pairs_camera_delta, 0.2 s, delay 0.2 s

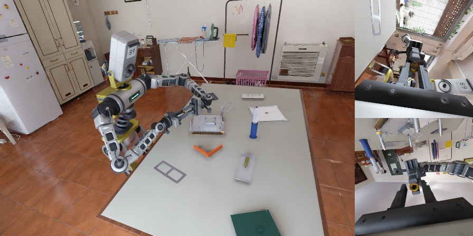R 41 -31 1277, 74 -41 53, -66 -33 67, 37. L 51 -39 1285, -75 40 -53, -9 -86 -51, 23. Base. Camera 873, -9 -85 -52

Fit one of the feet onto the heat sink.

R: position x=-11 y=+6 z=-8 rotation rx=-0.1 ry=+0.0 rz=+0.0 | L: position x=+0 y=+0 z=+0 rotation rx=+0.5 ry=+0.0 rz=-0.1 grip=-13 | base forward=+0 left=+0 turn_left=+0.0
